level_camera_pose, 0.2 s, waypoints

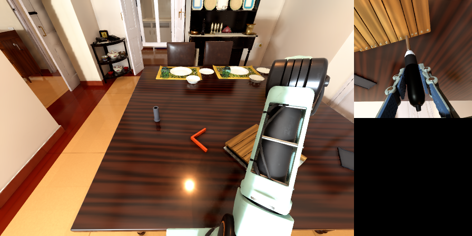R 584 478 610, 41 87 26, -54 0 84, 29. Base. Camera 688, 0 65 76, 100 0 0
R646619402541587526446500584029 B500500500

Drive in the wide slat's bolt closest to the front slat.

R646623402541587526447500585000
